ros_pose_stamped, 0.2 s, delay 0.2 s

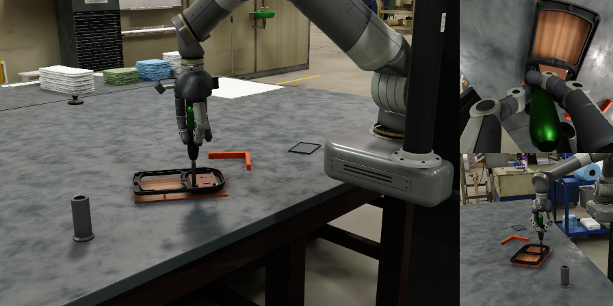R 530 210 166, 2 -3 -100, 92 -40 3, 21, tips 0 -18 176, 30 -7 172, 0 27 178, -30 -9 172. Base. Camera -533 1065 542, 70 -64 -30, -68 -73 -1
pose: {position: {x: 0.5303, y: 0.2099, z: 0.1660}, orientation: {x: 0.837, y: 0.548, z: -0.001, w: 0.018}}
gripper: {position: 0.0210}
thumb: {thumb_x: 0.0000, thumb_y: -0.0175, thumb_z: 0.1759}
index: {index_x: 0.0303, index_y: -0.0070, index_z: 0.1723}
middle: {middle_x: 0.0000, middle_y: 0.0267, middle_z: 0.1780}
ring: {ring_x: -0.0303, ring_y: -0.0091, ring_z: 0.1723}
base: {forward: 0.0000, left: 0.0000, turn_left: 0.000}

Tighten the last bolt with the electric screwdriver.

pose: {position: {x: 0.5269, y: 0.2036, z: 0.1658}, orientation: {x: 0.837, y: 0.547, z: 0.014, w: 0.006}}
gripper: {position: 0.0063}
thumb: {thumb_x: 0.0000, thumb_y: -0.0012, thumb_z: 0.1692}
index: {index_x: 0.0303, index_y: -0.0058, index_z: 0.1733}
middle: {middle_x: 0.0000, middle_y: -0.0013, middle_z: 0.1671}
ring: {ring_x: -0.0303, ring_y: -0.0083, ring_z: 0.1723}
